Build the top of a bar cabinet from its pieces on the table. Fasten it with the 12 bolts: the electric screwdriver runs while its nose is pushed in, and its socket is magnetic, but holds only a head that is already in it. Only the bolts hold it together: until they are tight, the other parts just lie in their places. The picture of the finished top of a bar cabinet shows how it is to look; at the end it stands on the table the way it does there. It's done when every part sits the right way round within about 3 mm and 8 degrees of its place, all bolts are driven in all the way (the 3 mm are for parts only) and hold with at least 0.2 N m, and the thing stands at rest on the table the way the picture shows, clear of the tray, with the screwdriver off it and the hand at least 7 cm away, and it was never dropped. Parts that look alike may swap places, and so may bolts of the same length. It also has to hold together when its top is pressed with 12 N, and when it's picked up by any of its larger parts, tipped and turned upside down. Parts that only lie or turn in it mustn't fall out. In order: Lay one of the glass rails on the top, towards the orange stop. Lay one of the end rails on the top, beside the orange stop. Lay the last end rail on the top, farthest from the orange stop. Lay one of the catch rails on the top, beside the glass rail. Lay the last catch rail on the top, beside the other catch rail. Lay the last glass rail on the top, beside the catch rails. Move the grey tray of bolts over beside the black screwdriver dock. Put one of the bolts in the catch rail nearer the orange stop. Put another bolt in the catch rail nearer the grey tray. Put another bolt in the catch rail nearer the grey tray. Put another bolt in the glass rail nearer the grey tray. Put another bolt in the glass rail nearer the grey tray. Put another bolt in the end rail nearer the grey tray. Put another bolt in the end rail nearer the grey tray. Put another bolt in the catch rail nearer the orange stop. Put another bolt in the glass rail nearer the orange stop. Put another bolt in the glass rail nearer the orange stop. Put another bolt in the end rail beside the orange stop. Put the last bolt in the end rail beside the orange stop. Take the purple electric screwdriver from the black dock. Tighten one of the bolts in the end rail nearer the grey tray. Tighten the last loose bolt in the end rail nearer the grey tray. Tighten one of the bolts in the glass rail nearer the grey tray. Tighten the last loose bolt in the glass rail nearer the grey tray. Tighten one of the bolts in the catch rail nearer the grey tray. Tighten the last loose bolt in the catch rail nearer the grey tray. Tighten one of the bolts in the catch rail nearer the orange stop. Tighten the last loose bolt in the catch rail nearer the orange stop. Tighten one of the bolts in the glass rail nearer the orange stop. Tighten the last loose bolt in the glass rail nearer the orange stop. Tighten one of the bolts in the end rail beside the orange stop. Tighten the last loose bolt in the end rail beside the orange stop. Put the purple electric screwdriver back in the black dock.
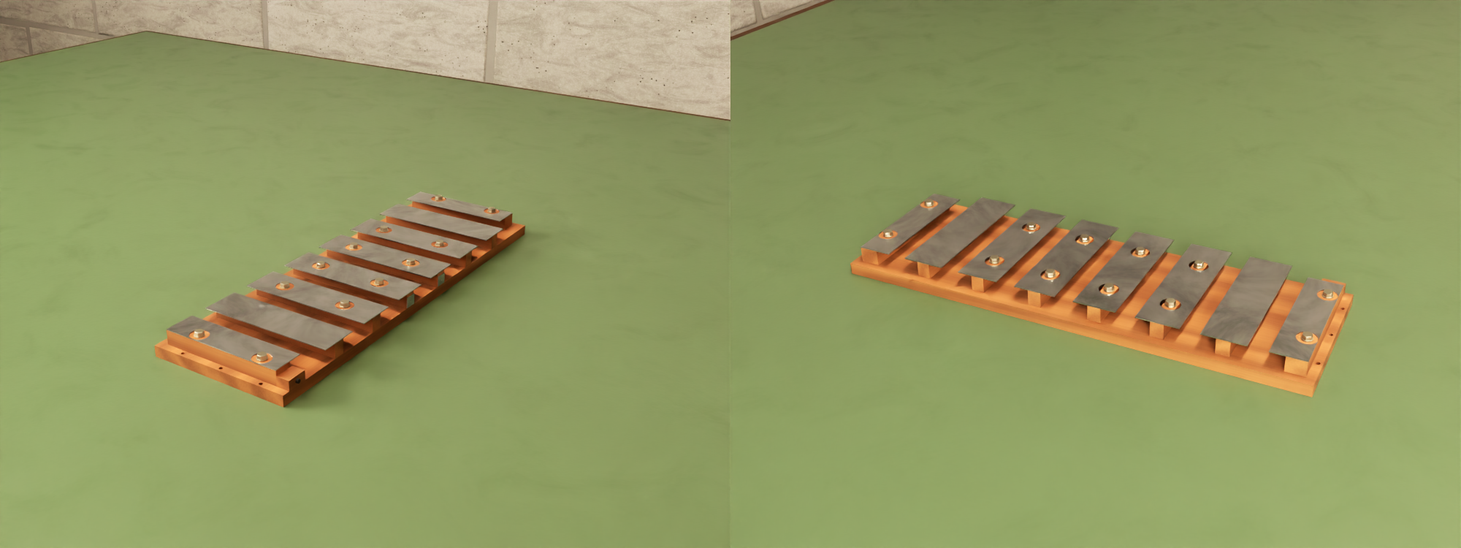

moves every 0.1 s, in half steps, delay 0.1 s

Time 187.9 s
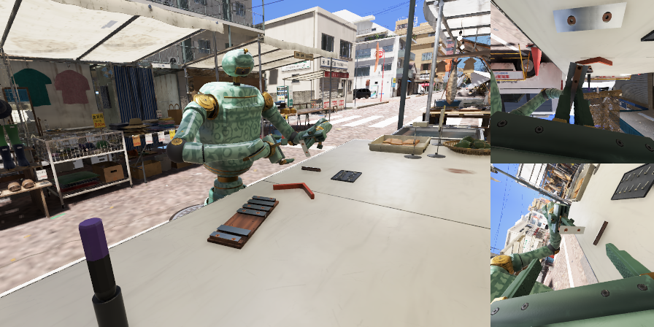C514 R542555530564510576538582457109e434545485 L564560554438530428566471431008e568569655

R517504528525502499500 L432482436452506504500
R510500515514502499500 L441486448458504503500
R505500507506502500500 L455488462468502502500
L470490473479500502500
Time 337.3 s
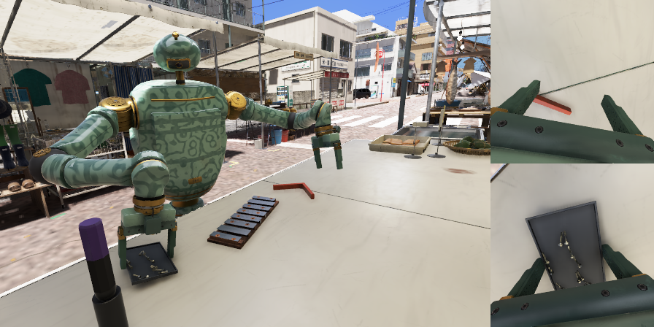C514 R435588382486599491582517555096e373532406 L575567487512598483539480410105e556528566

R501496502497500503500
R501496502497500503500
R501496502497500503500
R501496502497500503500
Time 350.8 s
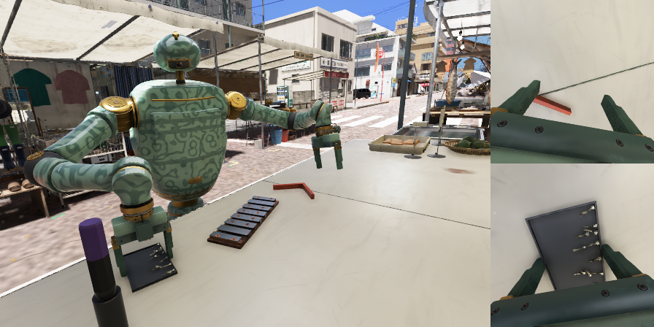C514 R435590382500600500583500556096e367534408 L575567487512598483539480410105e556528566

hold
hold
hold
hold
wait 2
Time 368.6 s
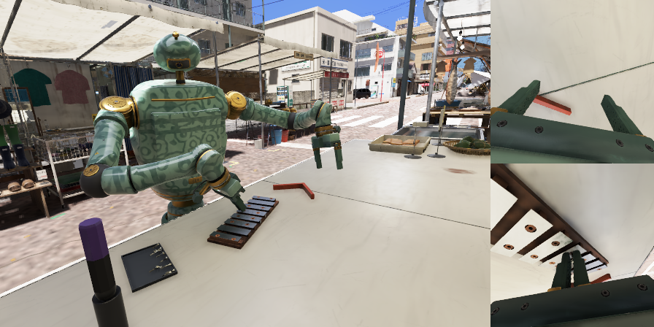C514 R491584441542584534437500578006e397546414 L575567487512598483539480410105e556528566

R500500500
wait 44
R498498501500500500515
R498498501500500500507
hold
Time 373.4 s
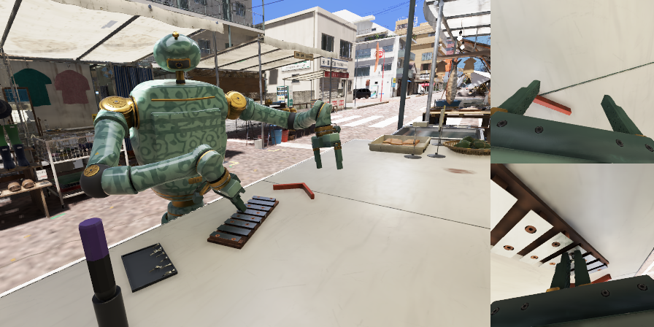C514 R491584441542584534437500578021e397546414 L575567487512598483539480410105e556528566

R500500500
R500498500
R500490500
R497482497498500501500
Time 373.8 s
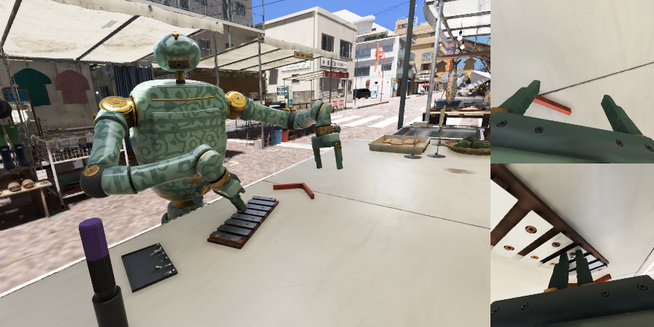C514 R491584441542584534437500578013e397546414 L575567487512598483539480410105e556528566

R489476487495500504500
R480472476489500511500
R469474460482500520500
R457478446477498528500
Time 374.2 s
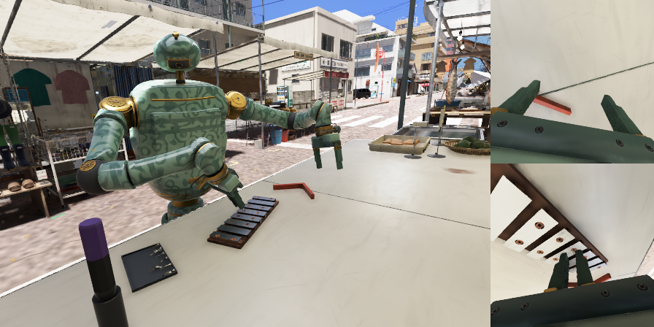C514 R488578436537588529437501578013e397538410 L575567487512598483539480410105e556528566

R442486430471498535500
R434492421465498537500
R434494421464498540500
R434496419463498543500
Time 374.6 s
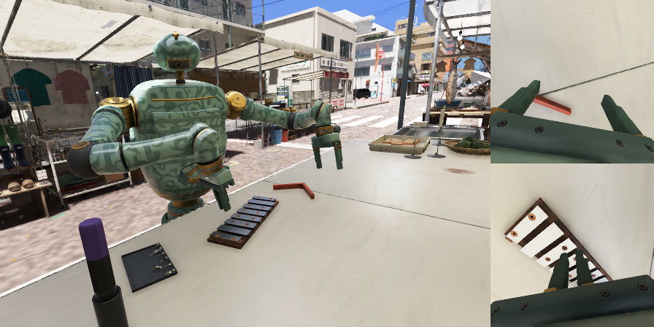C514 R475576421512599507436503577013e398524405 L575567487512598483539480410105e556528566

R436500420465498542500
R436502420464500540500e514466497
R436504420464500540500
R436508420465498542500
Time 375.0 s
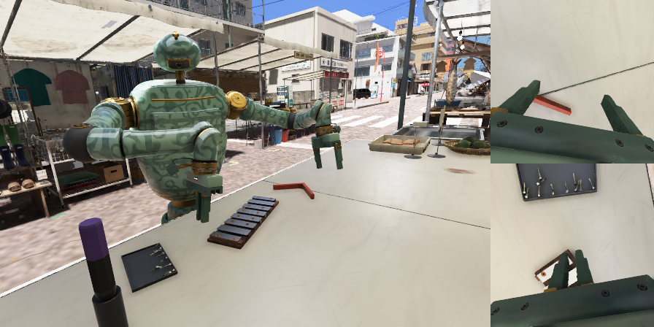C514 R463576405486598484435503576013e399518404 L575567487512598483539480410105e556528566

R436512420465498542500
R440514423467498541500
R444516429470498538500
R452518439473498530500
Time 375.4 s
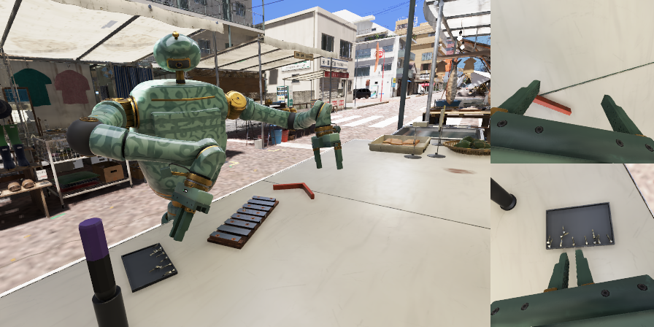C514 R449578388458582461433501574013e403514404 L575567487512598483539480410105e556528566

R463520456479500523500
R476518473487500516500
R489514487
R496508495496498501500
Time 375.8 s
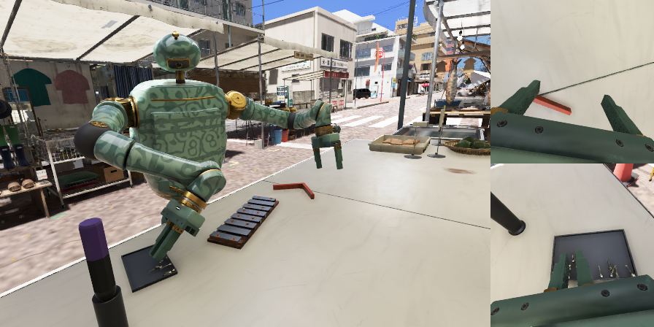C514 R440583377444565449433500574013e405518405 L575567487512598483539480410105e556528566

R497504499498500501500
hold
hold
hold
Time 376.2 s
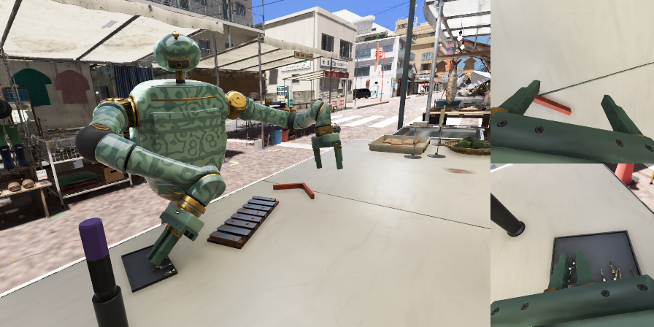C514 R440584377444564448433500574013e405519405 L575567487512598483539480410105e556528566

hold
hold
hold
hold
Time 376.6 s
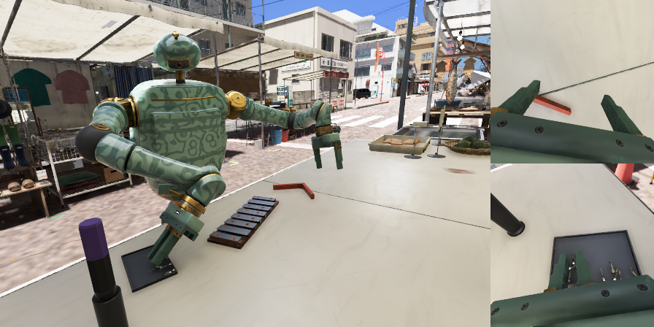C514 R440584377444564448433500574013e405519405 L575567487512598483539480410105e556528566

hold
hold
hold
hold
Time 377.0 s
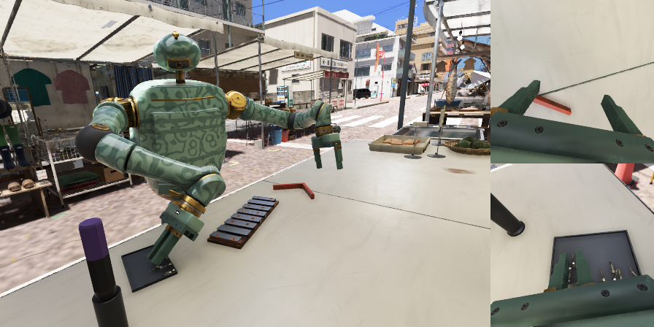C514 R440584377444564448433500574013e405519405 L575567487512598483539480410105e556528566

hold
hold
hold
hold
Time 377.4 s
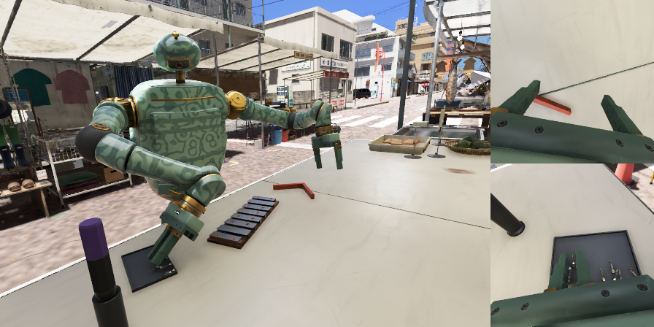C514 R440584377444564448433500574013e405519405 L575567487512598483539480410105e556528566

hold
hold
hold
hold
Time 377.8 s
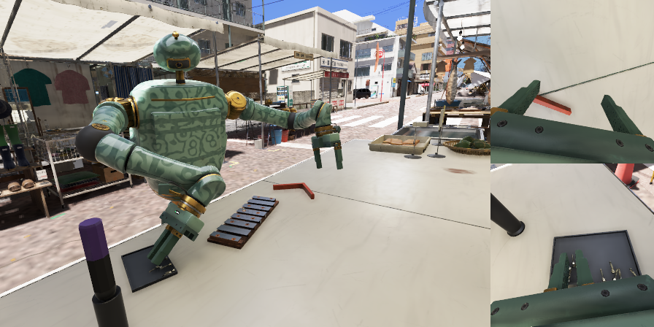C514 R440584377444564448433500574013e405519405 L575567487512598483539480410105e556528566

hold
hold
hold
hold
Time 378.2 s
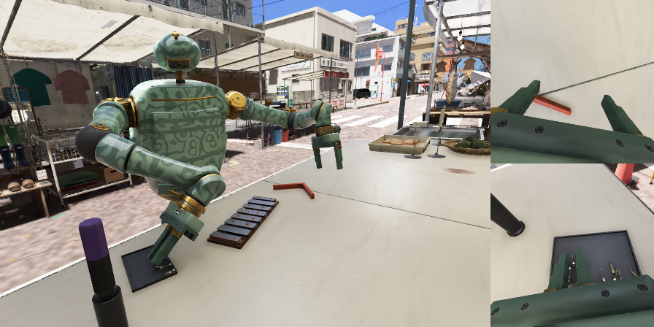C514 R440584377444564448433500574013e405519405 L575567487512598483539480410105e556528566

hold
hold
hold
hold
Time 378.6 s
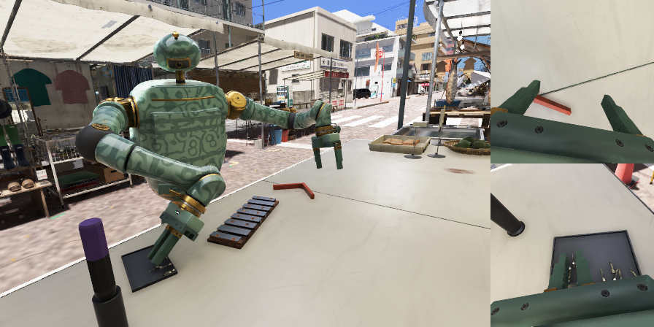C514 R440584377444564448433500574013e405519405 L575567487512598483539480410105e556528566

hold
hold
hold
hold
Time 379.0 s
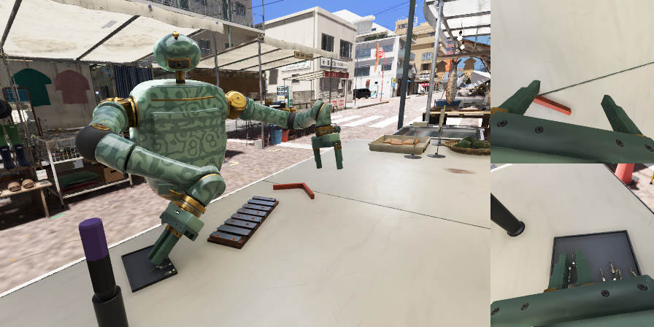C514 R440584377444564448433500574013e405519405 L575567487512598483539480410105e556528566

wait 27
R500502500
R502506499
R503508501
R503508501
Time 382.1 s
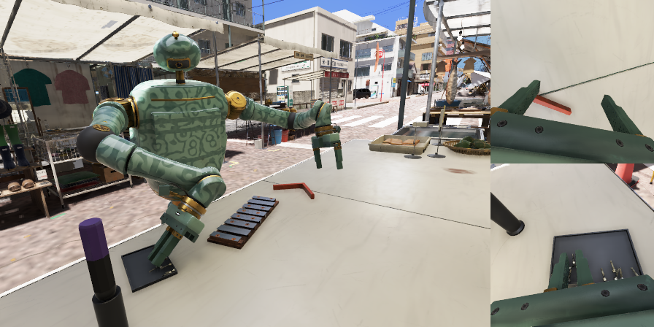C514 R440585377444564448433500574013e406520406 L575567487512598483539480410105e556528566

R502506499
R500506500e498512501
hold
hold
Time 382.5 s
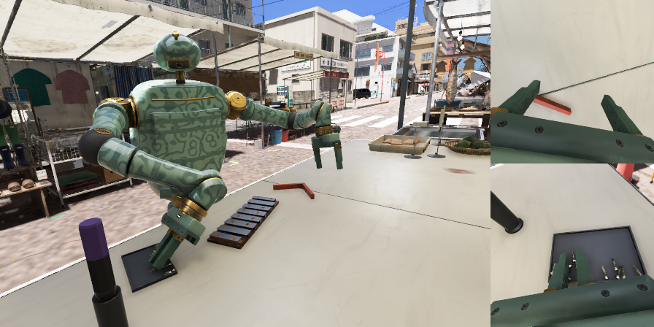C514 R441587377444565448433500574013e406521406 L575567487512598483539480410105e556528566

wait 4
R498500501
R498500501500500500493
hold
hold
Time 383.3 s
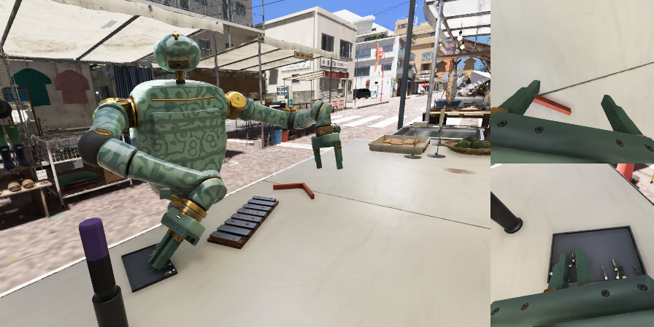C514 R441587377444564448433500574013e406522406 L575567487512598483539480410105e556528566

hold
R499500498
R497500497
R494498496
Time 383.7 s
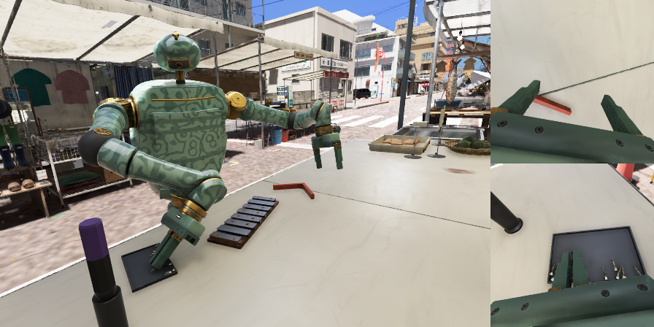C514 R441587376444564448433500574005e406522406 L575567487512598483539480410105e556528566

R493498494500502500500
R493498492498504501500
R494500496
R495498498500502500508
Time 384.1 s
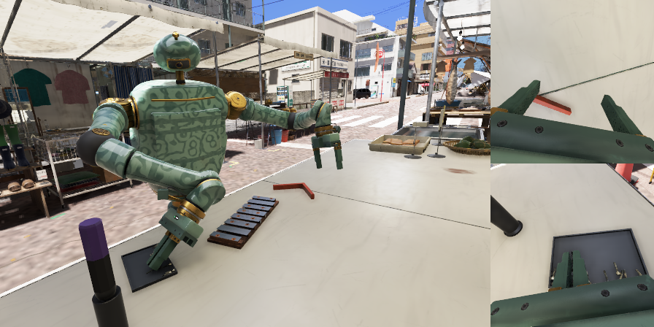C514 R439586375443564449434500575005e405522406 L575567487512598483539480410105e556528566

R497498499
hold
hold
hold
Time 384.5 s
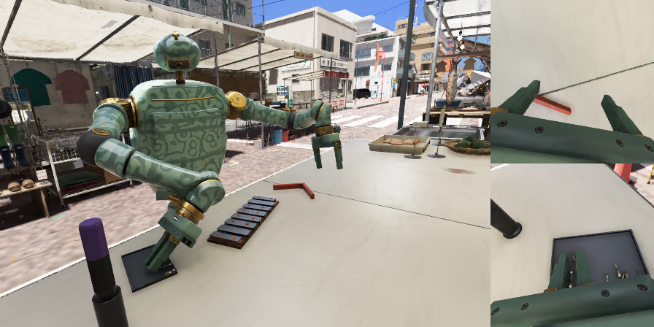C514 R439586375442564449434500575013e405522406 L575567487512598483539480410105e556528566

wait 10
R498500501500498500500
R498504501500496500500
R498506501
R498506501
R500506500
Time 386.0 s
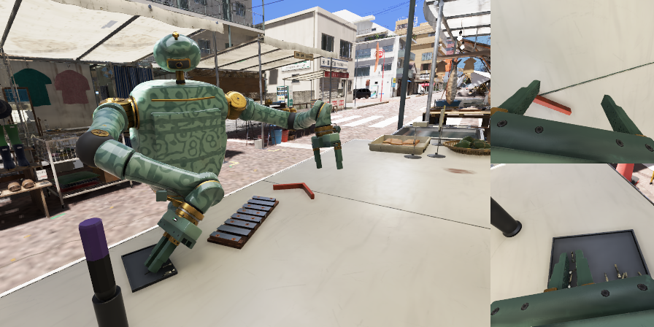C514 R439588375443564448433500574013e404522406 L575567487512598483539480410105e556528566

R500498500
R498500501
hold
hold
